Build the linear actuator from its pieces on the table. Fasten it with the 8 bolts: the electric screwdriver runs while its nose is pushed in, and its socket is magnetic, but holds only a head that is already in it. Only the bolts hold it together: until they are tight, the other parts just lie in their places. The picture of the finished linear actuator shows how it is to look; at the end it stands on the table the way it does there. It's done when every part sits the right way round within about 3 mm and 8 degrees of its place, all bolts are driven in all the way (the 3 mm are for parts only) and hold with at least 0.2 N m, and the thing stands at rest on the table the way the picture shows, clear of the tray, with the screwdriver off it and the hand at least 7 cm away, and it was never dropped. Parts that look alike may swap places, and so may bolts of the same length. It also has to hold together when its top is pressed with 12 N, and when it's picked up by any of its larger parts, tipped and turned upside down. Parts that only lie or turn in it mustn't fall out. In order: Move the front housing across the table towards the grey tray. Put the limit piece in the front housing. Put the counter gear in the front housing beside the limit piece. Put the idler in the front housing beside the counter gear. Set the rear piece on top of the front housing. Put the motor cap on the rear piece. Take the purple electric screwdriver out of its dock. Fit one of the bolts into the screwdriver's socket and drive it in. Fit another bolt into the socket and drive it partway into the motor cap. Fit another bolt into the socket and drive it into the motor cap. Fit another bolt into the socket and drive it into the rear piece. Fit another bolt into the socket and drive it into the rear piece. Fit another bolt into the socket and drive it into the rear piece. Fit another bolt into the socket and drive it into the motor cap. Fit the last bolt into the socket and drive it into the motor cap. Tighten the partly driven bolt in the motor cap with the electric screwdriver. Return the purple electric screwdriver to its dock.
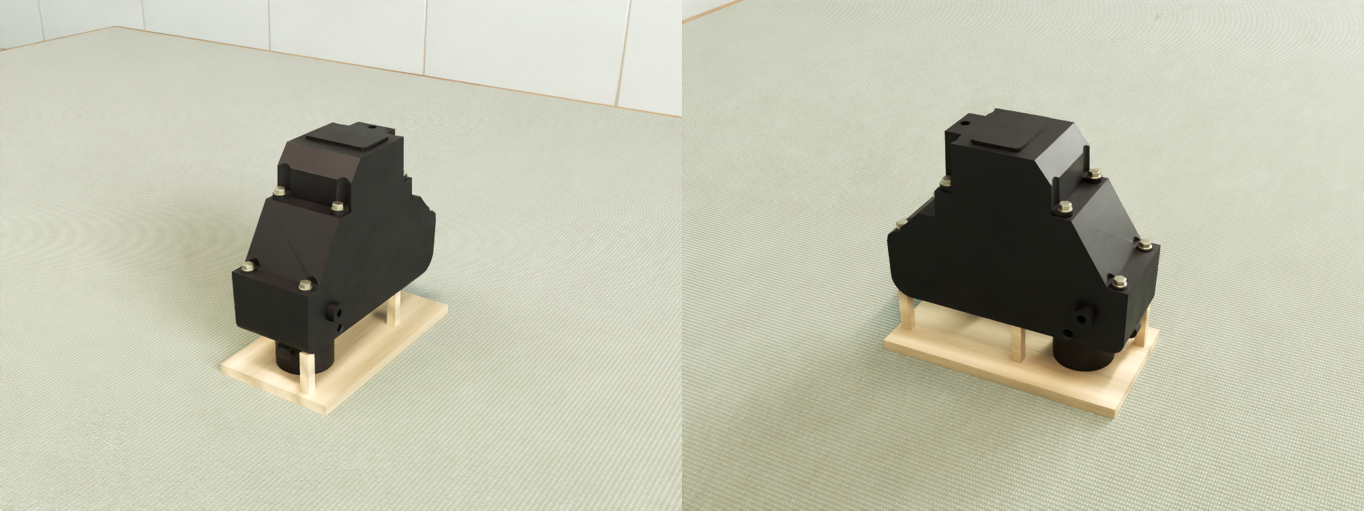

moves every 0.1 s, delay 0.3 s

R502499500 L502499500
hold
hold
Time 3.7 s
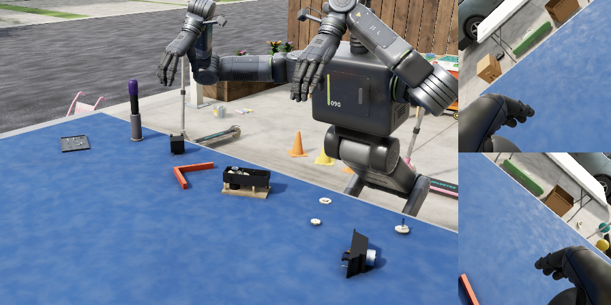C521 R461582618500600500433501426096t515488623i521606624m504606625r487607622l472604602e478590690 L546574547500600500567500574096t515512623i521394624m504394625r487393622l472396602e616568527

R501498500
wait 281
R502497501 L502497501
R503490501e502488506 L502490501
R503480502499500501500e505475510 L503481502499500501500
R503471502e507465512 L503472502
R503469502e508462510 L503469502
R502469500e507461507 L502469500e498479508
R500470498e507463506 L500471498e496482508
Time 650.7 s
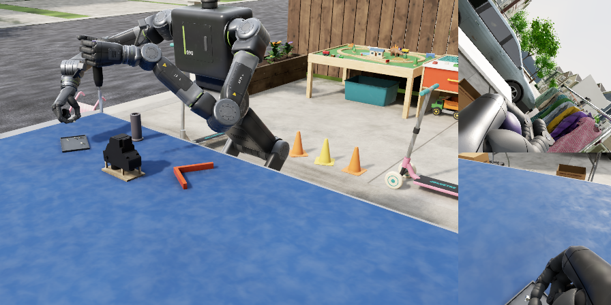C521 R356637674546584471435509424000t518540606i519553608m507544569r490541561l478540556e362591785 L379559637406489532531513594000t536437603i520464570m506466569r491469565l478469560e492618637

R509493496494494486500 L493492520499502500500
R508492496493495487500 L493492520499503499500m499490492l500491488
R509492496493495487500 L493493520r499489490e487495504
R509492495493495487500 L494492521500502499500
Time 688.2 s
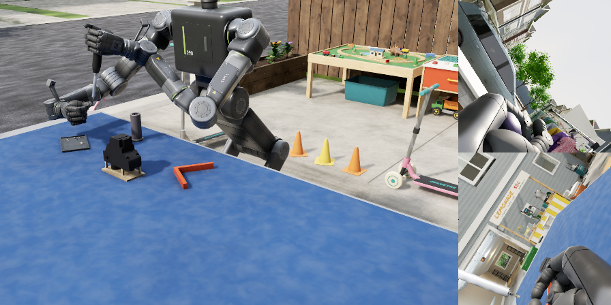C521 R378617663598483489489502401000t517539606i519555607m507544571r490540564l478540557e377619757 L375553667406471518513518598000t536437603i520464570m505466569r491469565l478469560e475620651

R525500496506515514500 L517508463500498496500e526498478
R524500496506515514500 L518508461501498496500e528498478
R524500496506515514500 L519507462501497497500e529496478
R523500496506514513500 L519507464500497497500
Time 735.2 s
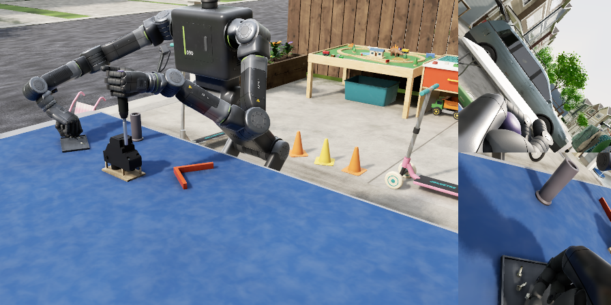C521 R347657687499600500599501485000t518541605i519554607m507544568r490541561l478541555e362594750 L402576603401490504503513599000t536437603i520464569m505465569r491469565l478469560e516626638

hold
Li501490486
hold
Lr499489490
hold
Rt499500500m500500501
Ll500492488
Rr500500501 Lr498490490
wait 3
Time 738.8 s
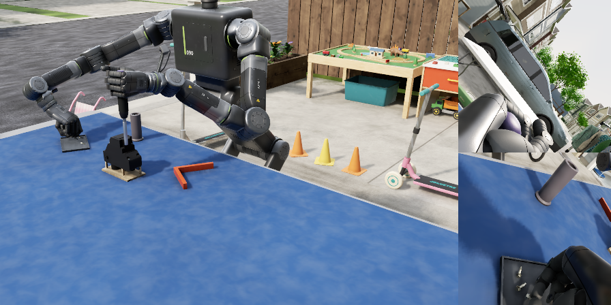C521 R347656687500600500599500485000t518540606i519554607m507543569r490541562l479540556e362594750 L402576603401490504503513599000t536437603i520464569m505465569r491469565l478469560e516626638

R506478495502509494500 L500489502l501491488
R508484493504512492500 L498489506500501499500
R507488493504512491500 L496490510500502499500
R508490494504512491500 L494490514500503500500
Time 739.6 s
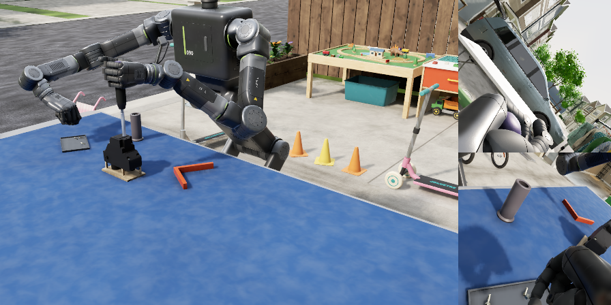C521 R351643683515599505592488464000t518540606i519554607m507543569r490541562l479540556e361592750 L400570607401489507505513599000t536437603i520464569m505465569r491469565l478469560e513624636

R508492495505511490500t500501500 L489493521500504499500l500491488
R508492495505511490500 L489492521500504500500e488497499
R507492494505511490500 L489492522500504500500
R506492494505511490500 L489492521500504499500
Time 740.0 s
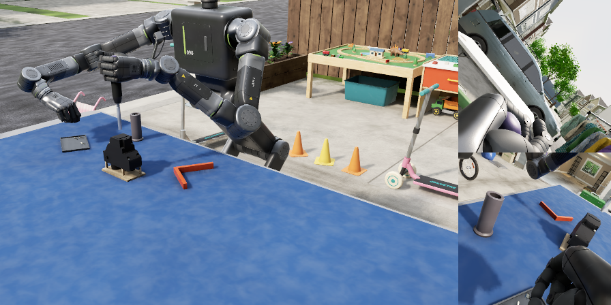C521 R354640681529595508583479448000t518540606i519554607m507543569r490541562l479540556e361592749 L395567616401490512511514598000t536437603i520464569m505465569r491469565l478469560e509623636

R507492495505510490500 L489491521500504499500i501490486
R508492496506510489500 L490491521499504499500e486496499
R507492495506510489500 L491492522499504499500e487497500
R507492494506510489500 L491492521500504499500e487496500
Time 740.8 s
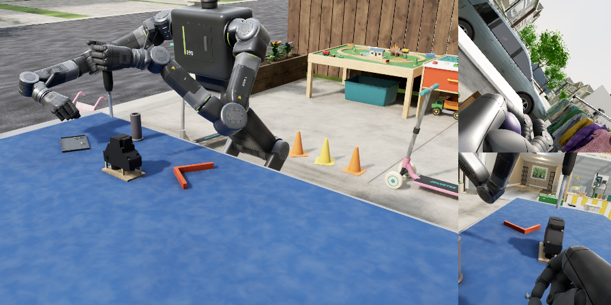C521 R360634677558581509556468424000t518540606i519554607m507543569r490541562l479540556e363595748 L386562633403490523521514597000t536437603i520464569m505465569r491469565l478469560e498622638

R507493495506508488500 L489491522499504499500
R507493496506507488500 L490492521500504500500e485495502
R507494495507507488500 L490491520500504500500r500489490
R508494495507507488500 L490491520500504499500
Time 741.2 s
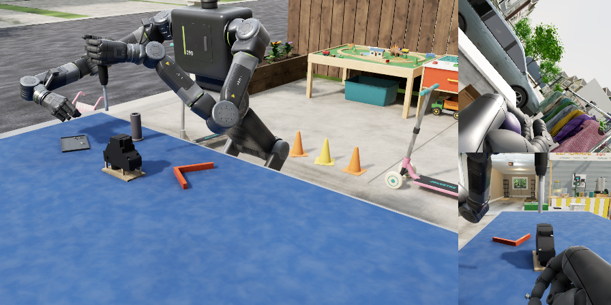C521 R363631674572569508541467415000t518540606i519554607m507543569r490541562l479540556e363596748 L381559642405490528527514595000t536437603i520464569m505465569r491469565l478469560e492621639

R507493495507507487500 L490490520499504499500
R507493495506506487500 L490491521499504499500e485493504
R507493495506506487500 L489492521500504499500e485493504
R508494495507506487500 L490491521500504500500r499489490
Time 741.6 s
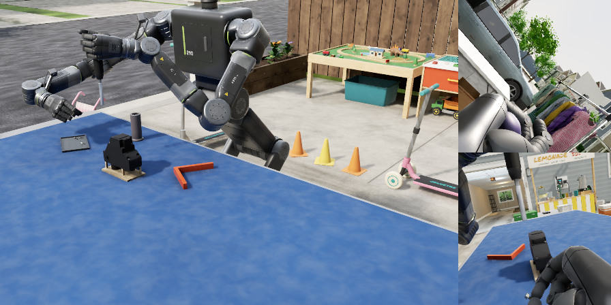C521 R366629672583555506527469409000t518540606i519554607m507543569r490541562l479540556e364599749 L376556650406490533532514594000t536437603i520464569m505465569r492469565l478469560e485619641

R508494496507506487500 L491491521500504500500e486493504
R508493496506505487500 L491491521499504499500
R509494496506505487500 L490491520499503499500r498489490l500491489
R509494495506505486500e507513505 L491492519500503499500i502490486e486494505
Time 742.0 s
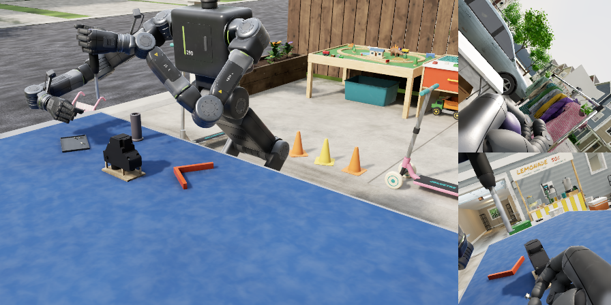C521 R368626670592538503514474405000t518540606i519554607m507543569r490541562l479540556e366602750 L372554659408490538537514592000t536437603i520464569m505465569r492469565l478469560e479617643

R508495495507505486500 L493494518500503500500
R508494495507505486500e509515504 L494495517500503500500e492491498
R507494496506505487500 L495496515499503500500e494487492
R508495496506504487500 L496500511
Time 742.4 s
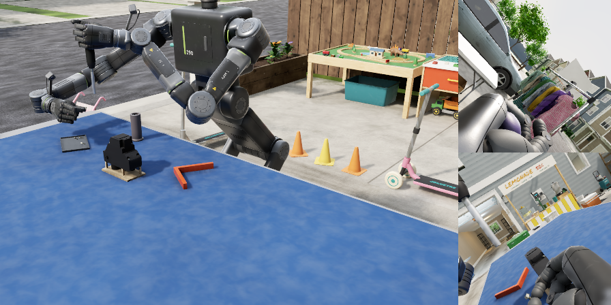C521 R371623668598520499503480402000t518541606i519554607m507543569r490541562l479540556e367605752 L367551667410491543541514590000t536437603i520464569m505465569r491469565l478468560e473614646

R508495496506504486500e510515504 L497505507500502499500e499498498
R509494496506503485500 L499507504500501499500
R509494496506503486500e514518504 L501507501
R512491495505503488500 L503506500
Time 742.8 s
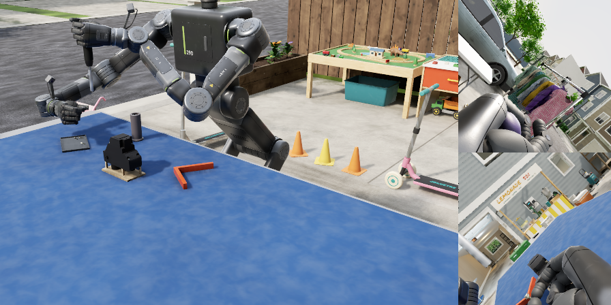C521 R374621666600502494494489401000t518541606i519554607m507543569r490541562l479540556e370610755 L365551672411490545544514589000t536437603i520464569m505465569r491469565l478468560e471611645

R515489496504503490500e512515509 L503504500
R514487497502502494500 L503503501
R511490499 L502503501
R507493500
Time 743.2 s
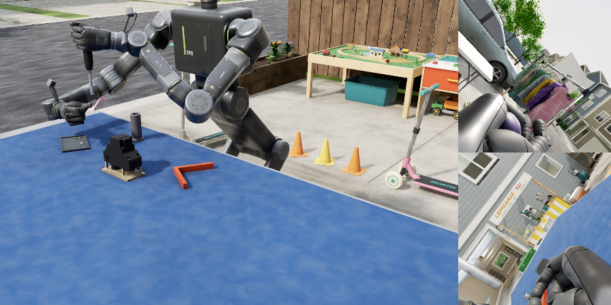C521 R377618664598484489489498401000t518541606i519554607m507543569r490541562l479540556e375617757 L364554673412491546545514588000t536437603i520464569m505465569r491469565l478468560e472613646

hold
Ll500492488
hold
hold
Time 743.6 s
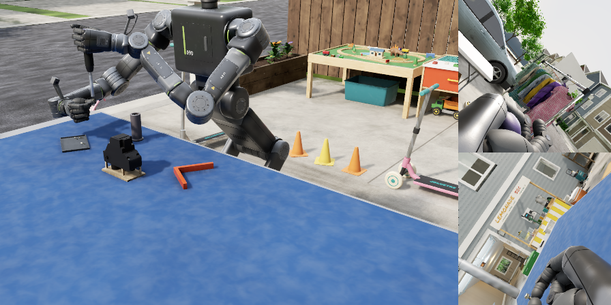C521 R381615663597481488487500401000t518541606i519554607m507543569r490541562l479540556e377619760 L365556673412491546545514588000t536437603i520464569m505465569r491469565l478468560e473614646

hold
hold
R501499500
Lr499489490
hold
hold
hold
hold
Ll501491488
hold
hold
hold
hold
hold
hold
hold
Li501490486
hold
hold
hold
hold
hold
hold
hold
hold
hold
hold
hold
hold
Ll500492488
hold
hold
hold
hold
Li502490486
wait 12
Ll501491488
hold
hold
hold
hold
hold
hold
hold
hold
hold
Rt500501499
hold
hold
hold
hold
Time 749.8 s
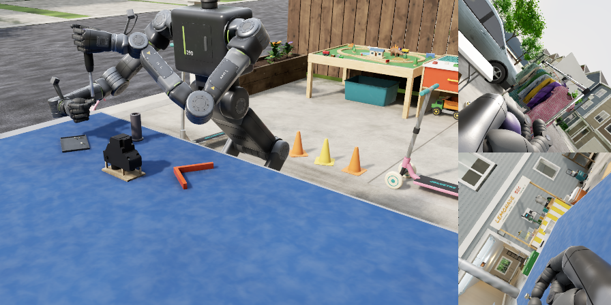C521 R381615663597481487487500401000t518541606i519554607m507543569r490541562l479540556e377619760 L365556673412491546545514588000t536437603i520464569m505465569r491469565l478469560e473614646

hold
hold
hold
Rt500501500
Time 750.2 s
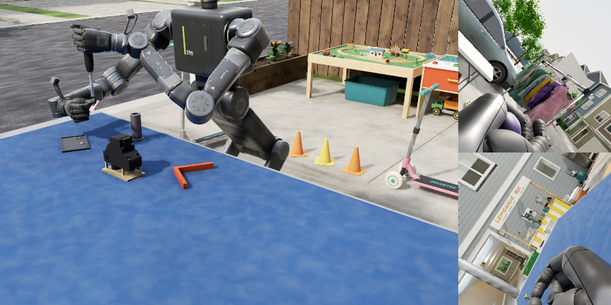C521 R381615663597481487487500401000t518541605i519554607m507543569r490541562l479540556e377619760 L365556673412491546545514588000t536437603i520464569m505465569r491469565l478469560e473614646

Ll500492488
hold
hold
hold
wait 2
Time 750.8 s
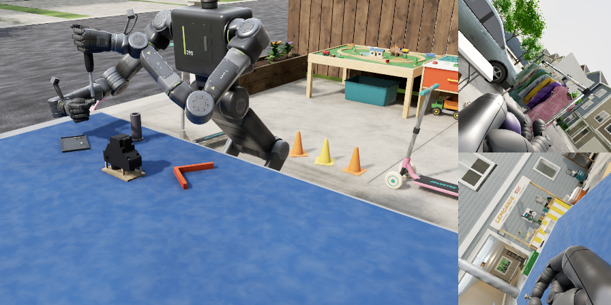C521 R381615663597481487487500401000t518541606i519554607m507543569r490541562l479540556e377619760 L365556673412491546545514588000t536437603i520464569m505465569r491469565l478469560e473614646

Li501490486
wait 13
Ll501491488
hold
hold
hold
hold
hold
Li502490486
hold
hold
hold
L502498500500502500500
L503498501500504500500
L504499501499507499500
L505500503499511499500e511489479
L506500504499514499500
R502498500 L506500504500516500500e514481471
L507500504500517500500
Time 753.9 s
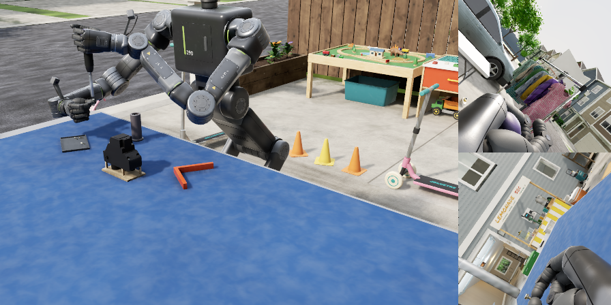C521 R381615663597481487487500401000t518541606i519554607m507543569r490541562l479540556e377619760 L365556673414490550549514586000t536437603i520464569m505465569r491469565l478469560e474613644

R501499500 L507500503500517499500
L507500503499516499500
L506500503499515499500
L505500502499512500500l500492488
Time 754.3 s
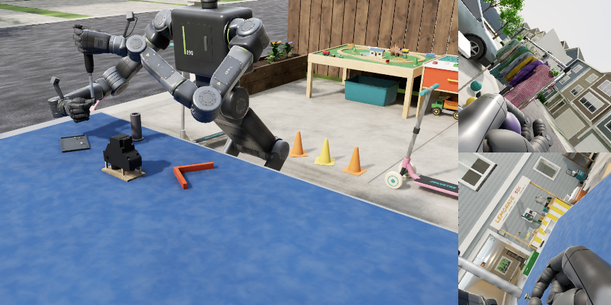C521 R381615663597481488487500401000t518541606i519554607m507543569r490541562l479540556e377619760 L367556676426490567565514574000t536437603i520464569m505465569r491469565l478469560e479607634

R502498501 L505499501499509500500
L504499501499505499500
hold
hold
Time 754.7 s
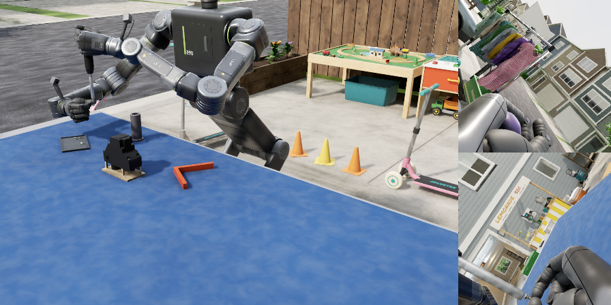C521 R381615663597481487487500401000t518541606i519554607m507543569r490541562l479540556e377619760 L370557677441490580579514560000t536437603i520464569m505465569r491469565l478469560e483597624

hold
L501498500499500500500
Lr500489490
hold
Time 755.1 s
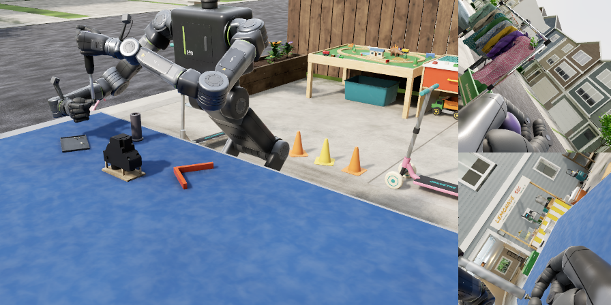C521 R381615663597481487487500401000t518541606i519554607m507543569r490541562l479540556e377619760 L371557678445491583582513556000t536437603i520464569m505465569r491469565l478469560e484593622

hold
hold
Lr499489490
hold
hold
hold
hold
Lr498490490
Ll501491488
hold
hold
hold
hold
Li501490486
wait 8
Lr499489491
hold
hold
hold
hold
Ll500492488
hold
hold
Lm500490491
Lr499490490
hold
hold
hold
hold
hold
Lm500490492
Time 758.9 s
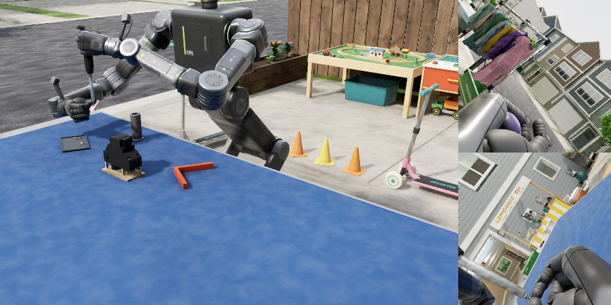C521 R381615663597481487487500401000t518541606i519554607m507543569r490541562l479540556e377619760 L370557678445491583582513556000t536437603i520464569m506465569r491469565l478469560e484593622

hold
Li502490487
Lr500489490
hold
hold
hold
Ll501491488
hold
Lr499490490
hold
Lr498490490
Li501490486
hold
Ll500491489
hold
hold
hold
hold
hold
hold
hold
Li502491486
Lm499490492
hold
hold
hold
hold
hold
hold
Lm500490491l500492488
Lr500489490
hold
hold
hold
hold
Lm500490492
Lr499489490
Li501491486
hold
hold
Lr498490490
Ll501491488
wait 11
Li501491485r499489491
hold
hold
hold
R501499500500499500500
R501498500500498498500
R501498500500497497500
R501497499499497497500
R501497499499497497500 Lr499490490
R501497499 Li502491486
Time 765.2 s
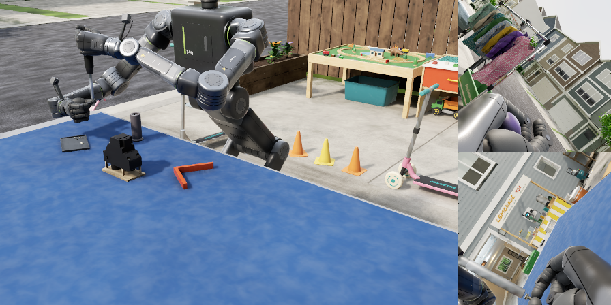C521 R381615664597480489488500401000t518541606i519554607m507543569r490541562l479540556e377619759 L370557678445491583582513556000t536437603i520464569m505465569r491469565l478469560e484593622

hold
R501498501 Ll500492489
R501497501
hold
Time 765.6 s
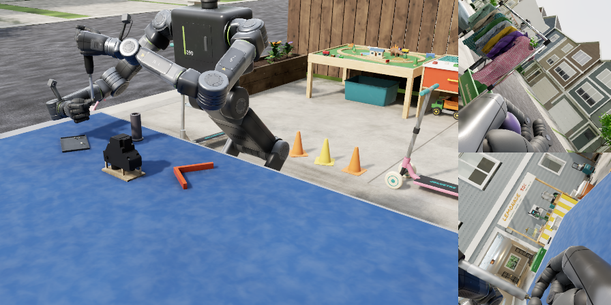C521 R380614663597476492492500400000t518541606i519554607m507543569r490541562l479540556e378619756 L370557678445491583582513556000t536437603i520464569m505465569r491469565l478469560e484593622

hold
Ri500499500
R501498501
hold
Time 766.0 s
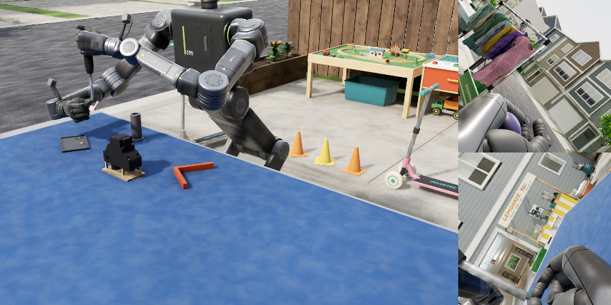C521 R380613663597476492492500400000t518541606i519554607m507543569r490541562l479540556e378619757 L370557678445491583582513556000t536437603i520464569m505465569r491469565l478469560e484593622

hold
hold
hold
R502500500
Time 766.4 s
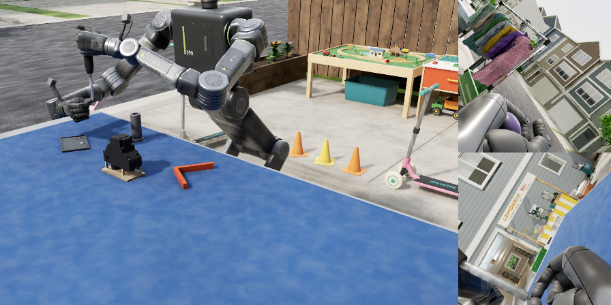C521 R380613664597476492492500400000t518541606i519554607m507543569r490541562l479540556e377619757 L370557678445491583582513556000t536437603i520464569m505465569r491469565l478469560e484593622

hold
hold
R501498500 Lr500489490
R501497500
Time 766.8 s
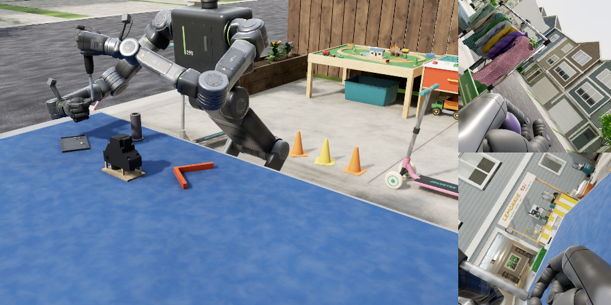C521 R380613664597476492492500400000t518541606i519554607m507543569r490541562l479540556e377619757 L370557678445491583582513556000t536437603i520464569m505465569r491469565l478469560e484593622

Ll501491488
Li501490486
R502498500
Lr499490490
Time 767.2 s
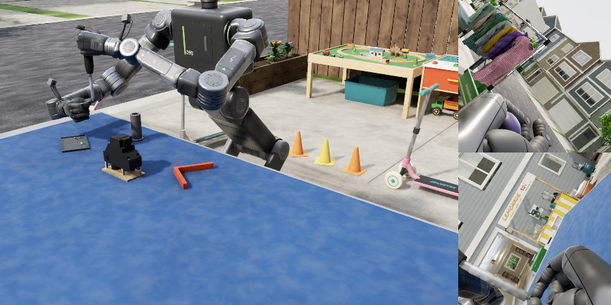C521 R380613664597476492492500400000t518541606i519554607m507543569r490541562l479540556e377619757 L370557678445491583582513556000t536437603i520464569m505465569r492469565l478469560e484593622

hold
R501500501
R501502500
R502505500 Lr498490490
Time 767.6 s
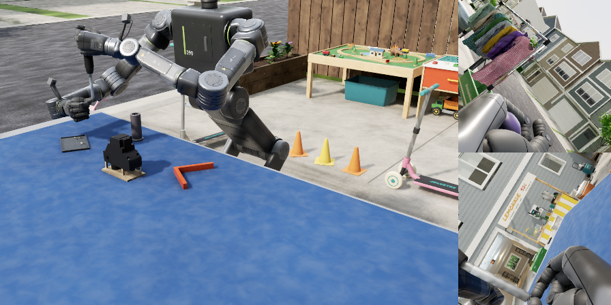C521 R380613663597476492492500400000t518541606i519554607m507543569r490541562l479540556e377619757 L370557678445491583582513556000t536437603i520464569m505465569r492469565l478469560e484593622

R502506500
R502506500
R501504500
hold
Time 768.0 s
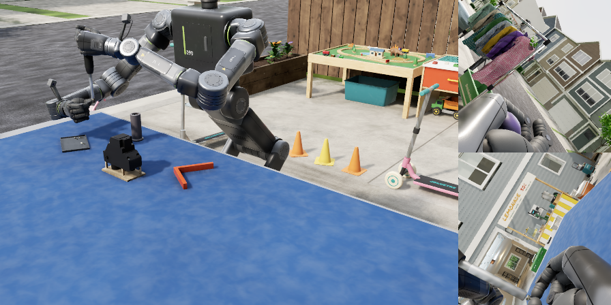C521 R380614664597476492492500400000t518541606i519554607m507543569r490541562l479540556e378619756 L370557678445491583582513556000t536437603i520464569m505465569r491469565l478469560e484593622

R501500500
hold
Ll500492489
Lm501490492
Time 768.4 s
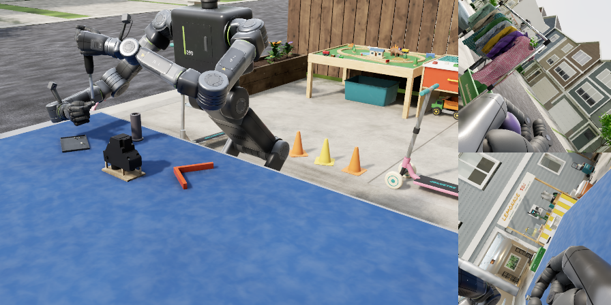C521 R380616664597476492492500400000t518541606i519554607m507543569r490541562l479540556e378620756 L370557678445491583582513556000t536437603i520464569m505465569r491469565l478468560e484593622

Lr499489490
hold
Lm500490492
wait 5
Lm499490492
hold
Ri500498499
hold
hold
hold
hold
Ll501491488
